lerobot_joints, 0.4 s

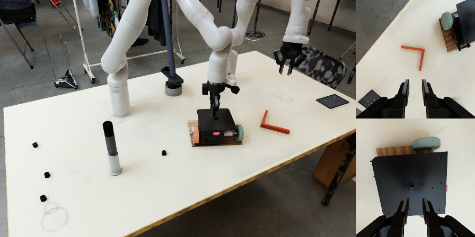R joints 44 32 9 95 -6 54 29, 431 -35 147, 0 0 -100, 88 -47 0, 26. L joints 3 18 -5 88 1 74 38, 488 283 291, 0 0 -100, -71 -70 0, 24. Camera 1190 -627 787, -71 39 -59, 48 88 1
{"right_j1.pos": 44.4, "right_j2.pos": 31.7, "right_j3.pos": 9.3, "right_j4.pos": 95.2, "right_j5.pos": -6.0, "right_j6.pos": 53.5, "right_j7.pos": 29.0, "right_grip.pos": 31, "left_j1.pos": 2.7, "left_j2.pos": 18.2, "left_j3.pos": -4.6, "left_j4.pos": 87.8, "left_j5.pos": 1.3, "left_j6.pos": 74.3, "left_j7.pos": 37.7, "left_grip.pos": 28}

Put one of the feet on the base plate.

{"right_j1.pos": 39.3, "right_j2.pos": 26.2, "right_j3.pos": 14.0, "right_j4.pos": 103.7, "right_j5.pos": -7.9, "right_j6.pos": 50.9, "right_j7.pos": 22.4, "right_grip.pos": 78, "left_j1.pos": 2.7, "left_j2.pos": 18.2, "left_j3.pos": -4.6, "left_j4.pos": 87.7, "left_j5.pos": 1.3, "left_j6.pos": 74.4, "left_j7.pos": 37.7, "left_grip.pos": 28}
